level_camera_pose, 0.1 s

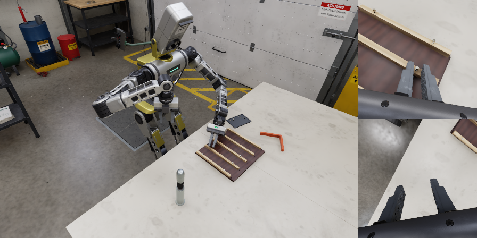R -58 703 851, 0 100 0, 100 0 -1, 44. L 196 969 942, -33 61 -72, -90 4 44, 14. Base. Camera 1011, 0 63 77, 100 0 0
R486676463500600500600500499044 L549742485467561428410504544014 B500500500

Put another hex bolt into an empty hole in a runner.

L549742486
